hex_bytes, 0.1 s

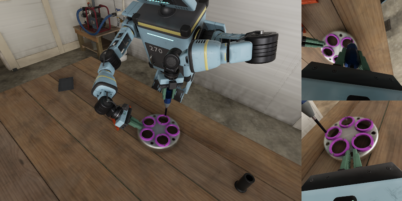R -31 664 548, 81 58 -8, -10 0 -100, 10. L 109 534 634, 0 100 -1, 98 0 20, 33. Base. Camera 713, 3 67 75, 100 -4 0

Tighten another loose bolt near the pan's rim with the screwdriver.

800800800800800800E93800800800800800800FFF800800800
